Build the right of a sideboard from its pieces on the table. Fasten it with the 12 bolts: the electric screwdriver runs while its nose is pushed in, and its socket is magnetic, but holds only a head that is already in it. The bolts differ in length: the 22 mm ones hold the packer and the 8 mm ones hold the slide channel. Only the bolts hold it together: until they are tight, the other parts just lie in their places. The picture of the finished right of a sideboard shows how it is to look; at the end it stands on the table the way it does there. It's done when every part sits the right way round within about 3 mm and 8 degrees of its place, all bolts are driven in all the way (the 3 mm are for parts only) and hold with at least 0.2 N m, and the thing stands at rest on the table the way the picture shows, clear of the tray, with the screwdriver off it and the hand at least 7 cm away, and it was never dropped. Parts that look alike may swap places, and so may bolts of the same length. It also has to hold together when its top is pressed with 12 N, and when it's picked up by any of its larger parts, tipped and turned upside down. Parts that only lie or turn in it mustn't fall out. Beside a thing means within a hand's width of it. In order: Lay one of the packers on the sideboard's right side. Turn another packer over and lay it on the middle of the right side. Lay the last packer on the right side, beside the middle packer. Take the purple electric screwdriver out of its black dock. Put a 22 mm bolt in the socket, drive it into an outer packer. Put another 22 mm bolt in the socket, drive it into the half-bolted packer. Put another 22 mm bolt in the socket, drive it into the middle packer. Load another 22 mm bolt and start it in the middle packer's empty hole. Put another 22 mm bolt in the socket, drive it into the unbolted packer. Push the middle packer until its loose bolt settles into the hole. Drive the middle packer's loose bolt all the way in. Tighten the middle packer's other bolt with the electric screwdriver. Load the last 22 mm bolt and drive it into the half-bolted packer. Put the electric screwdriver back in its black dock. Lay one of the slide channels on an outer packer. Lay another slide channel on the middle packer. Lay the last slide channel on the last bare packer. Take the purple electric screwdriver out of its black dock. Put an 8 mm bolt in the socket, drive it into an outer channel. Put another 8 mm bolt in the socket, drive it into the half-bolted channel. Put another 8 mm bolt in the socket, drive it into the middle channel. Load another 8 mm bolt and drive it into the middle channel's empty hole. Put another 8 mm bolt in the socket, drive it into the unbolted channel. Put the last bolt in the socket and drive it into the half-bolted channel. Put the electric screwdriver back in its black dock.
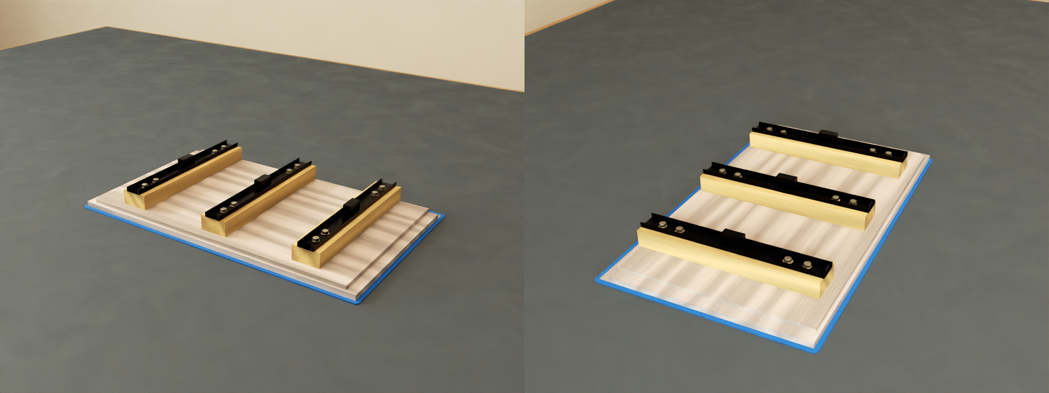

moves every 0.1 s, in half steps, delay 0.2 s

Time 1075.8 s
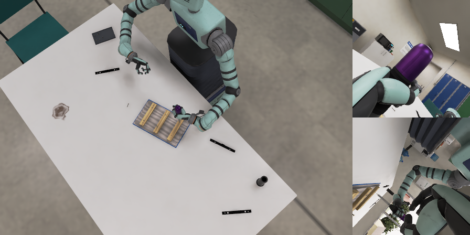C570 R426937480513513402599500513002t515529590i515551591m505536562e401929592 L473925424453489588587513548000t531447587i516472562m504473561e560945455

hold
L502496503500500500500i502490480
hold
Lm500490486
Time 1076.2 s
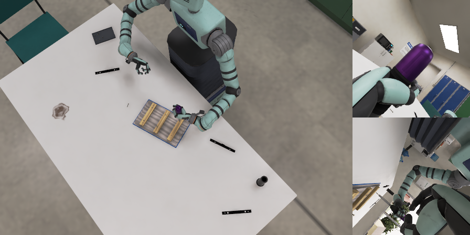C570 R426937480513513402599500513002t515529590i515551591m505536562e401929592 L473923424453487588587513548000t530447587i516472562m504473561e561944455

hold
hold
hold
hold
Lt498489493
hold
Lm500490486
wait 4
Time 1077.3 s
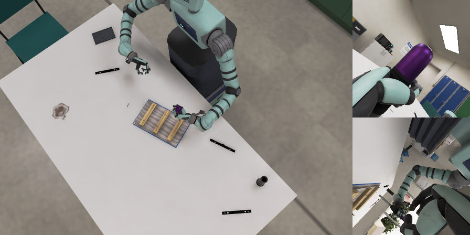C570 R426937480513513402599500513002t515529590i515551591m505536562e401929592 L473923424454487588587513548000t531447587i516472562m505473561e561945455

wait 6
Lm501490485
hold
hold
Li501490481
Lm500490486
hold
hold
Lm499490486
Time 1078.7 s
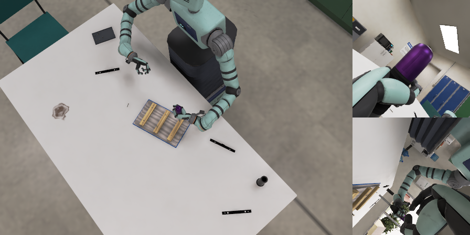C570 R426937480513513402599500513002t515529590i515551591m505536562e401929592 L473923424454487588587513548000t531447587i516472562m505473561e561945455

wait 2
L500496500
L499496498
L500498500
L501500502
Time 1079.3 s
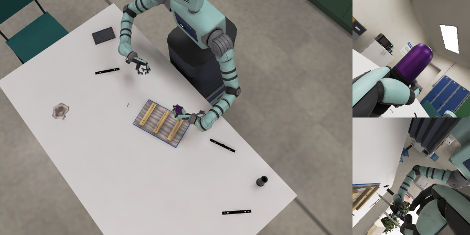C570 R426937480513513402599500513002t515529590i515551591m505536562e401929592 L473924423454487588587513548000t531447587i516472562m504473561e560944455

L502500503
L502500503
L501500502
L499500503
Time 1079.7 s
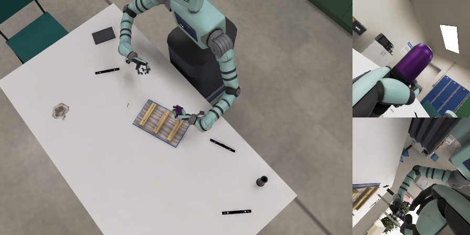C570 R426937480513513402599500513002t515529590i515551591m505536562e401929592 L473925423454487588587513548000t531447587i516472562m504473561e560945455

L500500504
L500500504
L499500503
L501502502
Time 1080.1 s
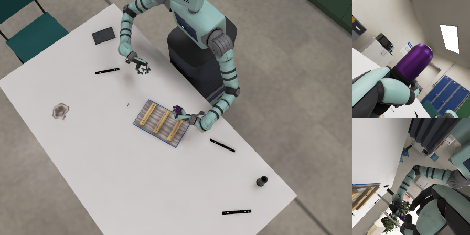C570 R426937480513513402599500513002t515529590i515551591m505536562e401929592 L473926423453487588587513548000t531447587i516472562m504473561e560945456

L502504503
L500506504
Lm500490486
hold
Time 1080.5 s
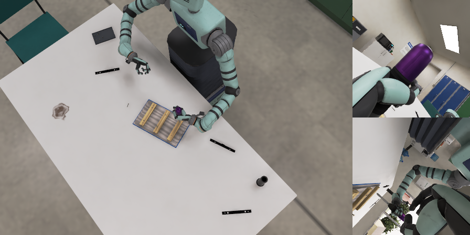C570 R426937480513513402599500513002t515529590i515551591m505536562e401929592 L473928423453486587587513548000t531447587i516472562m504473561e560945456

hold
hold
hold
L501496502
hold
hold
hold
hold
Li502490480
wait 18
Li501490480
hold
hold
hold
hold
hold
hold
hold
hold
hold
hold
Lm501489486
hold
hold
hold
hold
Lm499489486
hold
hold
hold
hold
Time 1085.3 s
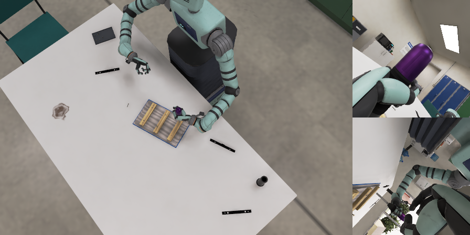C570 R426937480513513402599500513002t515529590i515551591m505536562e401929592 L473928423453487587587513548000t531447587i516472562m505473561e560945456

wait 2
L502498503
L502500503
L499502503t497489493
L499502503498500501500e485508506
L502504503500500500500
L502506503e484510509
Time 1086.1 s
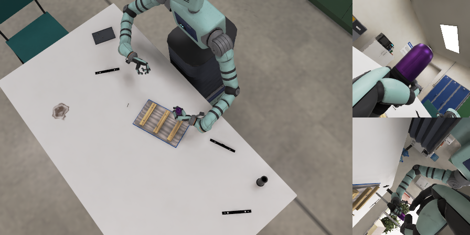C570 R426937480513513402599500513002t515529590i515551591m505536562e401929592 L473929423454487588587513548000t531447587i516472562m505473561e559946457

L499506503
L499506503501500502500
L501504502
L503504501503500501500
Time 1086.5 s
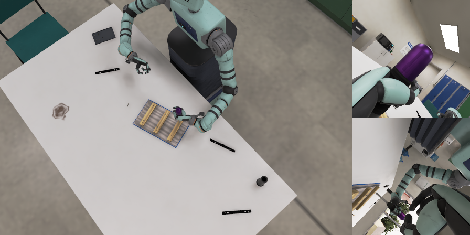C570 R426937480513513402599500513002t515529590i515551591m505536562e401929592 L473930423453487588587513548000t531447587i516472562m505473561e557947458

Li502490481
hold
hold
hold
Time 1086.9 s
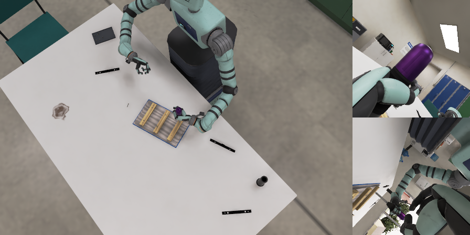C570 R426937480513513402599500513002t515529590i515551591m505536562e401929591 L473930423453487588587513548000t531447587i516472562m505473561e557947458

L501504502
Lt498489493m500490486
hold
hold
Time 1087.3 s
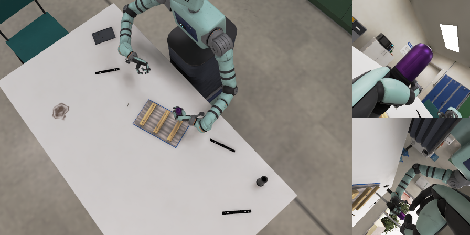C570 R426937480513513402599500513002t515529590i515551591m505536562e401929591 L473930424453487588587513548000t531447587i517472562m505473561e557947458

L501504502
L501504502i501490481
hold
L500504500
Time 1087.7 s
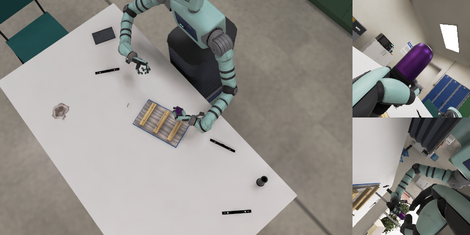C570 R426937480513513402599500513002t515529590i515551591m505536562e401929591 L473930424453488588587514548000t531447587i517472562m505473561e557948458

hold
hold
L501504502
hold
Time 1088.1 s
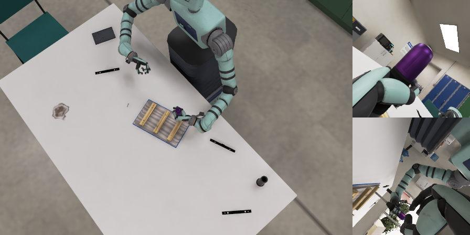C570 R426937480513513402599500513002t515529590i515551591m505536562e401929591 L473930423453488588587513548000t531447587i516472562m505473561e557947458

hold
hold
hold
hold
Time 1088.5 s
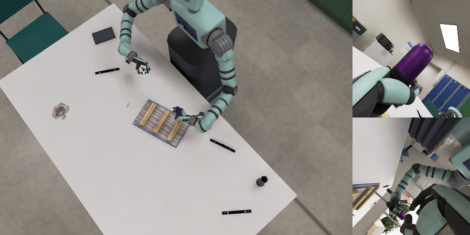C570 R426937480513513402599500513002t515529590i515551591m505536562e401929591 L473930424453488588587513548000t531447587i516472562m505473561e557948458

hold
hold
Li501490480
hold
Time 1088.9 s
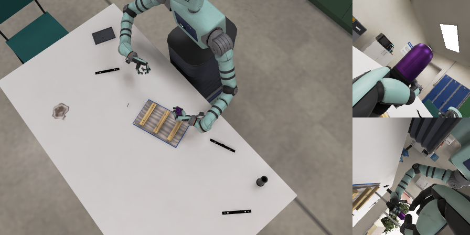C570 R426937480513513402599500513002t515529590i515551591m505536562e401929591 L473931424453487588587513548000t531447587i516472562m505473561e557948458

hold
hold
hold
hold
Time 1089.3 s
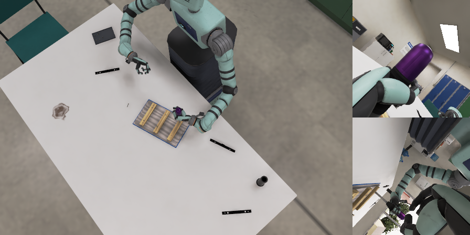C570 R426937480513513402599500513002t515529590i515551591m505536562e401929591 L473931424453487588587513548000t531447587i516472562m505473561e557948458

hold
hold
Lt497489493
hold
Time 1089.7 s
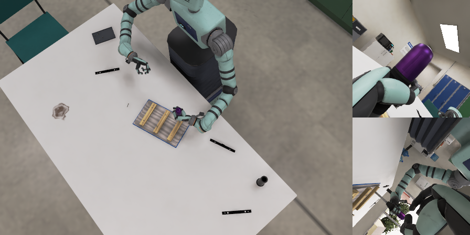C570 R426937480513513402599500513002t515529590i515551591m505536562e401929591 L473931423453487588587513548000t531447587i516472562m505473561e557948458

hold
hold
hold
hold
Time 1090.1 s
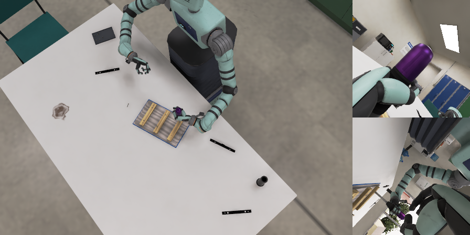C570 R426937480513513402599500513002t515529590i515551591m505536562e401929591 L473931423453487588587513548000t531447587i516472562m505473561e557948458

hold
hold
hold
hold
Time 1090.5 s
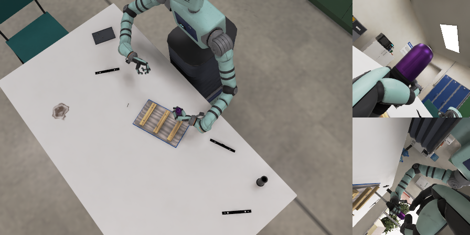C570 R426937480513513402599500513002t515529590i515551591m505536562e401929592 L473931423453487588587513548000t531447587i516472562m505473561e557948458

hold
Lm499490485
hold
hold
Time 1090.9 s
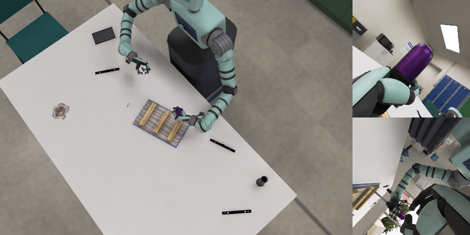C570 R426937480513513402599500513002t515529590i515551591m505536562e401929592 L473931423453487587587513548000t531447587i516472562m505473561e557948459

hold
hold
hold
hold
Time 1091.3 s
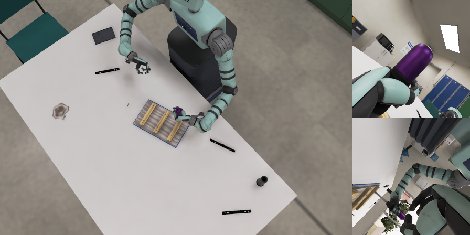C570 R426937480513513402599500513002t515529590i515551591m505536562e401929591 L473931423453487587587513548000t531447587i516472562m504473561e557948458

hold
hold
Lm500490486
hold
hold
hold
hold
hold
hold
hold
hold
hold
hold
hold
Lm500490485
hold
hold
hold
hold
hold
hold
hold
hold
hold
hold
Lm500490486
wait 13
Li502490480
hold
hold
hold
hold
hold
hold
L501498502
L501496502500500500500
L501494502
